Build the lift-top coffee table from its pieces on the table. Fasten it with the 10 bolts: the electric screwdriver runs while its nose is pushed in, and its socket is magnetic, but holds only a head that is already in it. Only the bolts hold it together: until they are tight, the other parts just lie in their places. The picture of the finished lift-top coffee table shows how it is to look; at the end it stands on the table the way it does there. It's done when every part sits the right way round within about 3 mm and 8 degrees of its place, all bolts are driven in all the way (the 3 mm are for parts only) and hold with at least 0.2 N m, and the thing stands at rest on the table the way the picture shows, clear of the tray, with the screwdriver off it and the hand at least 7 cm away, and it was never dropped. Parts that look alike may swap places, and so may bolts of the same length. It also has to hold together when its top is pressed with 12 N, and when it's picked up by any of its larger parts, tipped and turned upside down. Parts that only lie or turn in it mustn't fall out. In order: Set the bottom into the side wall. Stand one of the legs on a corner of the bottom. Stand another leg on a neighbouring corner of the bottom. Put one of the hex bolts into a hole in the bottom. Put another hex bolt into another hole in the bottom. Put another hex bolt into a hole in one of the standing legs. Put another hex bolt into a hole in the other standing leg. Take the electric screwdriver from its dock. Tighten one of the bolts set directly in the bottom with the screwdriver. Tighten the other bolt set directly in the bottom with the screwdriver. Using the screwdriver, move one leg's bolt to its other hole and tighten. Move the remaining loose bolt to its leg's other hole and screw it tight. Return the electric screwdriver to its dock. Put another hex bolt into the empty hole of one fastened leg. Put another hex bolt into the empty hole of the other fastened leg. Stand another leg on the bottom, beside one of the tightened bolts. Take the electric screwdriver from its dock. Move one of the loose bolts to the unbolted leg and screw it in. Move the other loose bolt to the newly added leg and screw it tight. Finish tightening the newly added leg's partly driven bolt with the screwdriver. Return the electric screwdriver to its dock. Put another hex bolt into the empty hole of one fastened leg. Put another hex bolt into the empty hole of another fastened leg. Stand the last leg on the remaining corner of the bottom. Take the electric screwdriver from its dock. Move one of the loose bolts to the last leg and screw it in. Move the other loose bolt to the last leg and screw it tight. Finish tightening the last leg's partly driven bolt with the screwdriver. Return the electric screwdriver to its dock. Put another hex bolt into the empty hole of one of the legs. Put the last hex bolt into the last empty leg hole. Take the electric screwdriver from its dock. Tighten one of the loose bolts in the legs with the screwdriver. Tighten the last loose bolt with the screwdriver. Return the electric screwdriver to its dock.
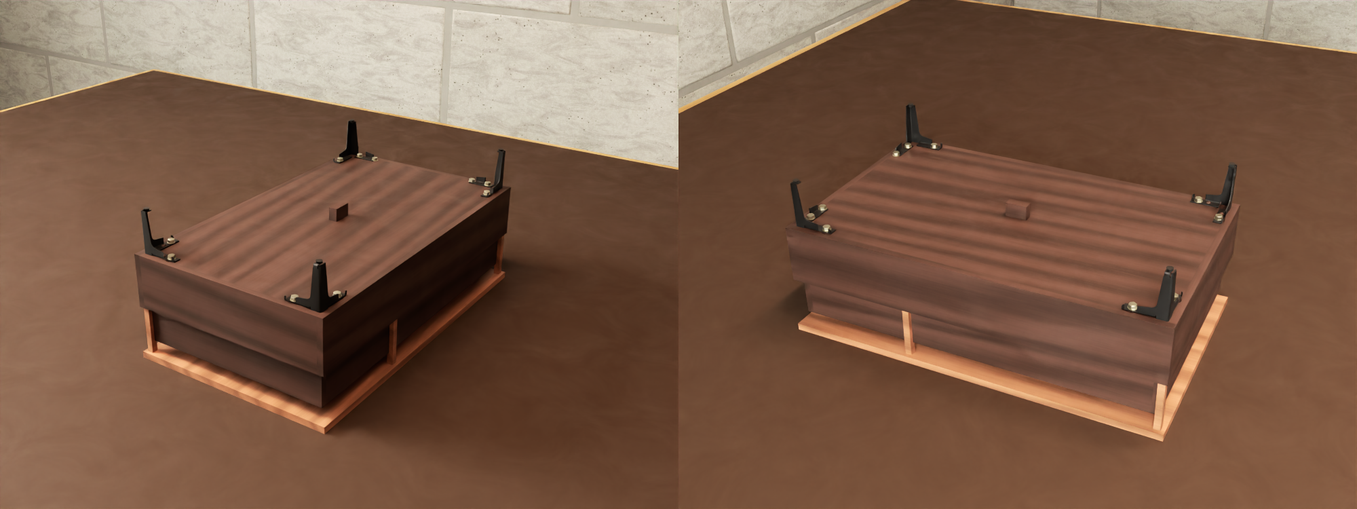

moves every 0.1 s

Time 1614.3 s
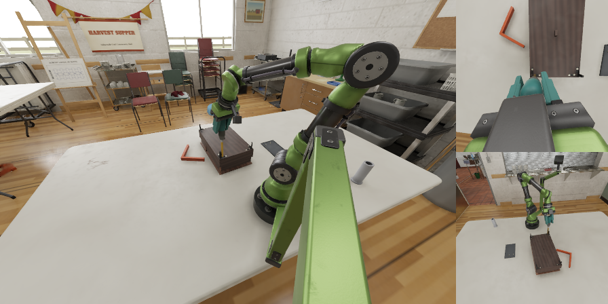C537 R496580395478593531582500558039e571512334

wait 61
R500503500
R500504500
R501504500
R501504500
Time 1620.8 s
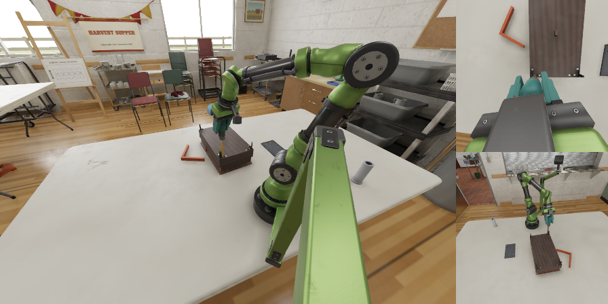C537 R496581395478593531582500558039e570512334

hold
R500504499
hold
hold
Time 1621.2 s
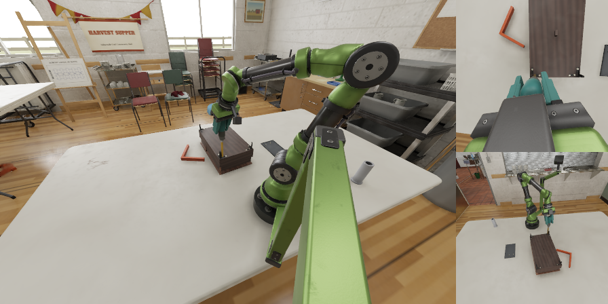C537 R496581395478593531582500558039e570512334

R500504500
hold
hold
hold
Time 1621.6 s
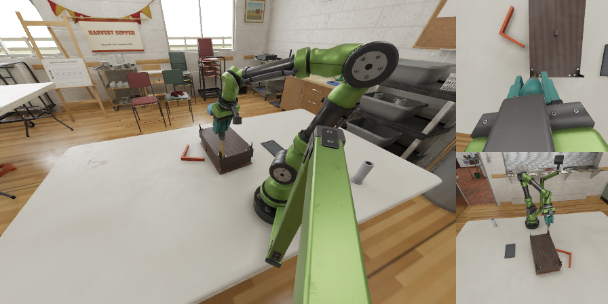C537 R496581395478593531582500558039e570512334

R501504500
hold
hold
R500504499
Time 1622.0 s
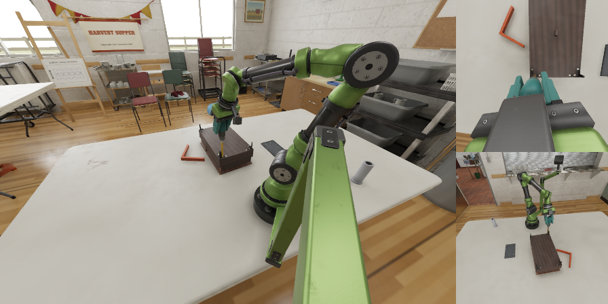C537 R496581395478593531582500558039e570512334

hold
hold
hold
R500504500
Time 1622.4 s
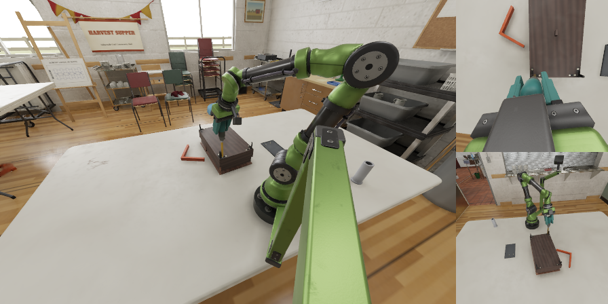C537 R496581395478593531582500558039e570512334

R500505500
hold
hold
hold
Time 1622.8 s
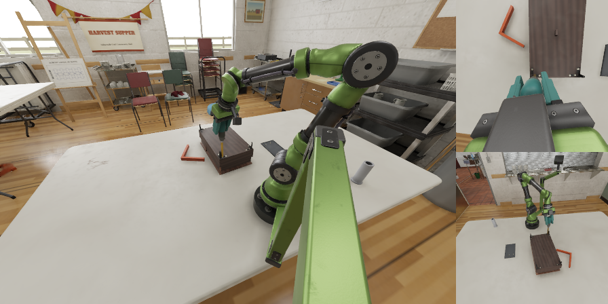C537 R496582395478593531582500558039e570512334

hold
hold
hold
hold
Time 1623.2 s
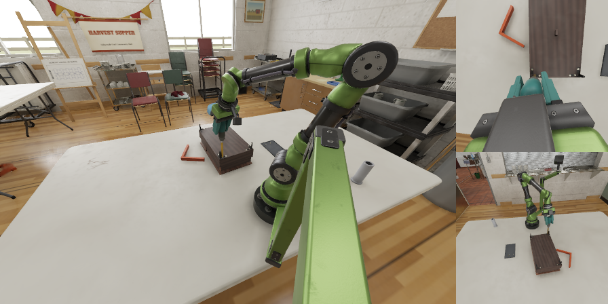C537 R496582395478593531582500558039e570512334

hold
R501504499
hold
R500505500
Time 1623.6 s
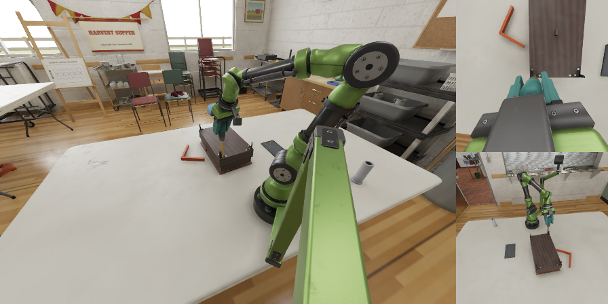C537 R496582395478593531582500558039e570512334

R500504500
hold
R500505499
hold
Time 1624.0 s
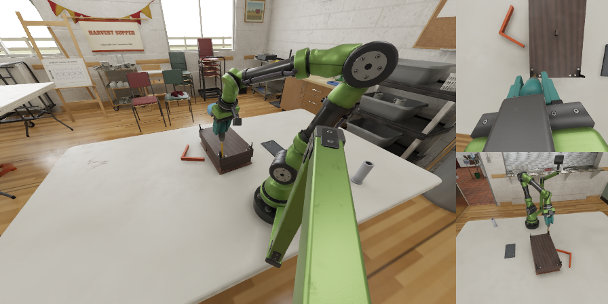C537 R496582395478593531582500558039e570512334

hold
R501505500
hold
hold
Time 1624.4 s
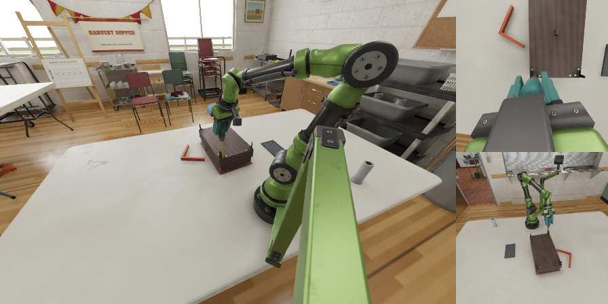C537 R496582395478593531582500558039e570512334

hold
R500505500
hold
hold
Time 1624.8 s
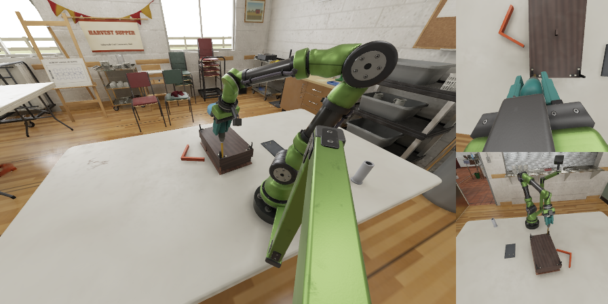C537 R496582395478593531582500558039e570512334

R500505499
hold
hold
R501505500
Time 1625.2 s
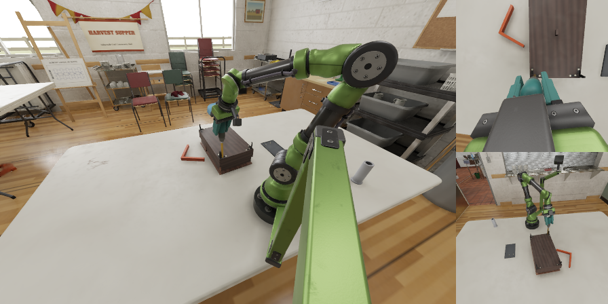C537 R496582395478593531581500558039e570512334

hold
hold
hold
hold
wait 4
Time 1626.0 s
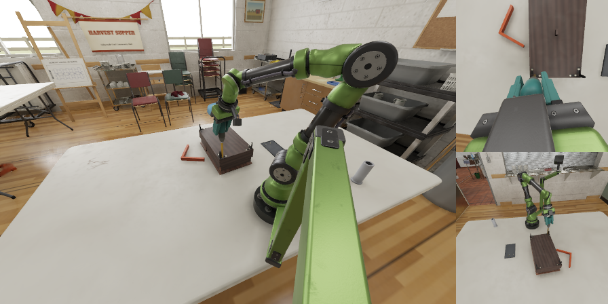C537 R496582395478593531582500558039e570512334

Re492499492
hold
hold
hold
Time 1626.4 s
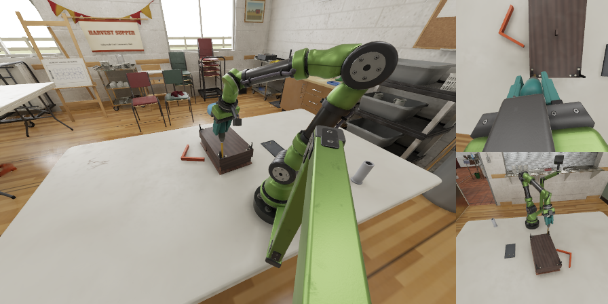C537 R496582395478593531582500558039e568512332

R500504499
R500502499
R501501499500498500500
R501501499499495500500
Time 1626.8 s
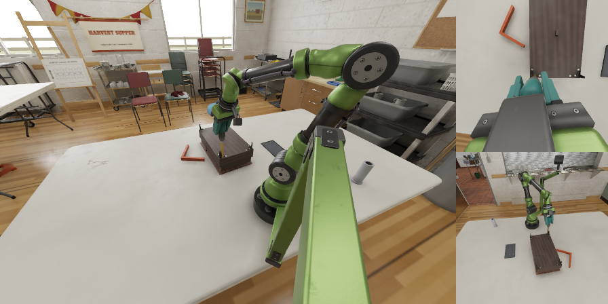C537 R496582395477592530580500560039e569512331

R500501500499495500500
R500501499499499499500
R500500499
R500500499500501500500
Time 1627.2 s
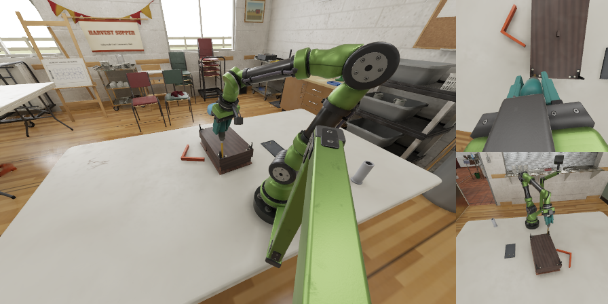C537 R496581395477593530579500561039e569512332

R500499500
R500498500
R500497500
R500496499
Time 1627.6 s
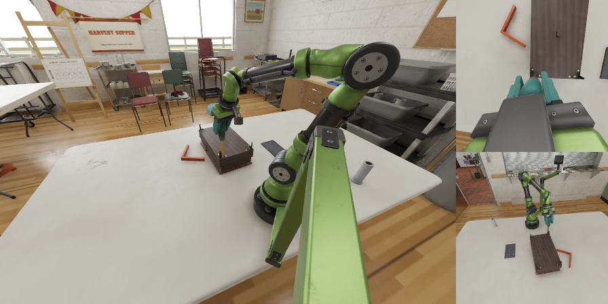C537 R496581395477593530579500561039e569512331

R500495499
hold
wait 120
R500499500
R500498500
